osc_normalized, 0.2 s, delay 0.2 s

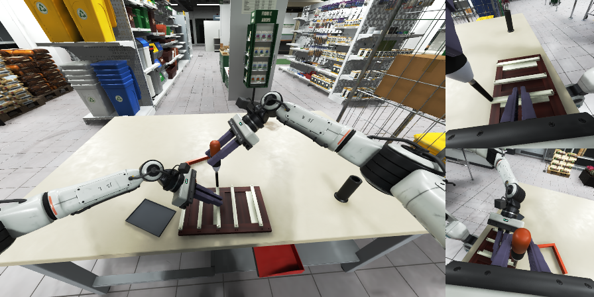R 545 8 193, -13 75 -65, 98 18 1, 35. L 473 -11 40, -1 -76 -65, -100 2 -1, 8. Base. Head -4 38. Camera 155 -6 533, 79 -5 -61, -7 -100 0

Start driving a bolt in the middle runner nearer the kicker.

[0.000, 0.000, 0.000, 0.000, 0.000, 0.000, 0.60, 0.000, 0.000, 0.000, 0.000, 0.000, 0.000, 0.86, 0.000, 0.000, 0.000, 0.000, 0.000]
